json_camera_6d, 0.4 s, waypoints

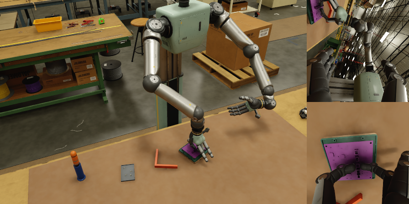R 257 289 1542, 6 79 61, 65 43 -63, 9, tips 0 -14 128, 23 102 130, 0 13 131, -23 101 131. L 495 17 1528, -97 3 -25, 19 -58 -79, 120, tips 0 70 145, 23 -68 147, 0 -68 147, -23 -68 147. Base. Camera 1190, -5 -81 -59
{"right": {"position": [0.257, 0.289, 1.542], "rotation": [0.758, -0.438, 0.484, 0.649, 0.432, -0.626], "gripper": 0.009, "thumb": [0.000, -0.014, 0.128], "index": [0.023, 0.102, 0.130], "middle": [0.000, 0.013, 0.131], "ring": [-0.023, 0.101, 0.131]}, "left": {"position": [0.495, 0.017, 1.528], "rotation": [0.169, 0.812, -0.559, 0.190, -0.583, -0.790], "gripper": 0.120, "thumb": [0.000, 0.070, 0.145], "index": [0.023, -0.068, 0.147], "middle": [0.000, -0.068, 0.147], "ring": [-0.023, -0.068, 0.147]}, "base": [0.000, 0.000, 0.000]}

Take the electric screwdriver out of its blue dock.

{"right": {"position": [0.257, 0.272, 1.527], "rotation": [0.758, -0.433, 0.487, 0.649, 0.435, -0.623], "gripper": 0.021, "thumb": [0.000, -0.020, 0.129], "index": [0.023, 0.103, 0.129], "middle": [0.000, 0.019, 0.131], "ring": [-0.023, 0.103, 0.129]}, "left": {"position": [0.494, 0.017, 1.528], "rotation": [0.169, 0.812, -0.559, 0.189, -0.583, -0.790], "gripper": 0.120, "thumb": [0.000, 0.070, 0.145], "index": [0.023, -0.068, 0.147], "middle": [0.000, -0.068, 0.147], "ring": [-0.023, -0.068, 0.147]}, "base": [0.000, 0.000, 0.000]}
